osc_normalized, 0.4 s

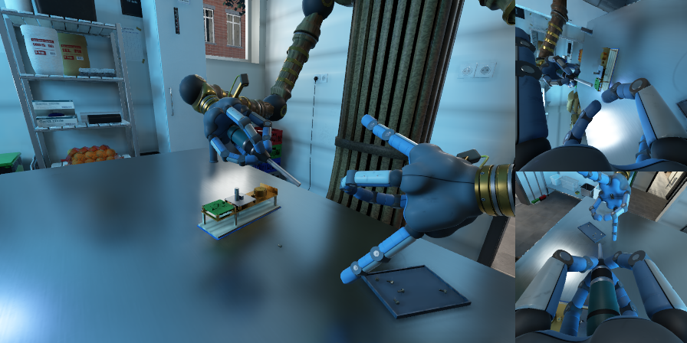R 621 94 212, -18 85 -49, 88 -9 -47, 21, tips 0 -20 175, 21 0 173, 0 20 175, -20 -1 174. L 566 301 176, -2 -94 -34, -87 18 -46, 8, tips 0 14 163, 142 0 161, 0 -13 163, -146 0 158. Base. Camera 945 519 345, -57 -76 -32, -80 60 1

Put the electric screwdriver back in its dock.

[0.126, -0.074, 0.033, -0.349, -0.222, 0.201, 0.93, 0.000, 0.000, 0.000, 0.000, 0.000, 0.000, 0.000, 0.000, 0.000, 0.000, 0.000, 0.000, -0.021, 0.078, -0.081, 0.253, -0.343, -0.148, 0.92, 0.000, 0.000, 0.000, 0.000, 0.000, 0.000, 0.000, 0.000, 0.000, 0.000, 0.000, 0.000, 0.000, 0.000, 0.000]
